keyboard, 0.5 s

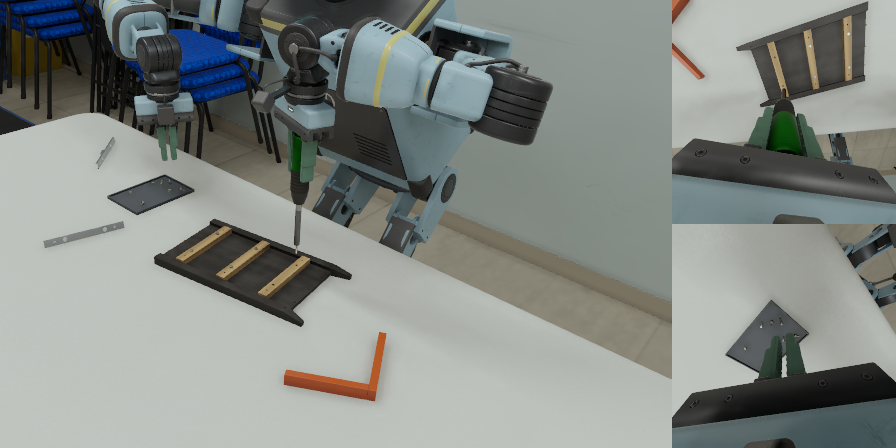R -299 626 1330, 6 100 -5, 95 -5 29, 8. L -18 496 1030, 0 100 -1, -52 1 85, 31. Base. Camera 1461, 4 50 87, 100 -8 0

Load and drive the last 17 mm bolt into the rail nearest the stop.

R> a5 f27 w8 i2 e1 j3 L> d1 f9 s2 x31
